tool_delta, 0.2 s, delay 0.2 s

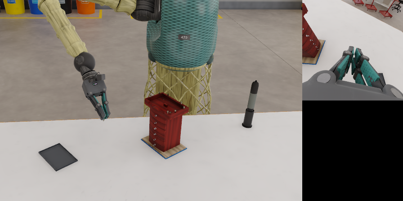R -163 666 1087, 40 65 -65, -87 5 -49, 6. Base. Camera 854, 1 49 87, 100 -3 0

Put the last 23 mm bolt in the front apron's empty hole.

R513463492527515482497 B500500500
